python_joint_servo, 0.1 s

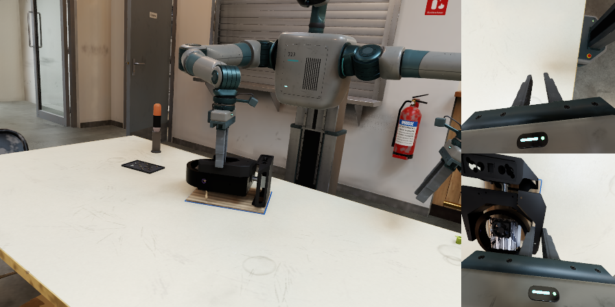R joints 85 8 -94 73 -93 83 -49, 670 29 151, -1 1 -100, 92 40 0, 18. L joints 47 95 -69 102 -65 62 -77, 412 557 134, 8 -41 -91, -96 -28 4, 31. Torso joints 735. Base. Camera 1547 690 475, -79 -56 -26, -60 80 8
right.servo_j([1.483, 0.138, -1.644, 1.268, -1.623, 1.455, -0.849])
right.gripper.move(0.018)
left.servo_j([0.815, 1.656, -1.207, 1.779, -1.140, 1.077, -1.336])
left.gripper.move(0.031)
torso.move(0.735)
base.move(0.000, 0.000, 0.000)

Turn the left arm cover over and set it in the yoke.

right.servo_j([1.462, 0.131, -1.663, 1.259, -1.648, 1.435, -0.848])
right.gripper.move(0.016)
left.servo_j([0.752, 1.673, -1.236, 1.775, -1.354, 1.026, -1.258])
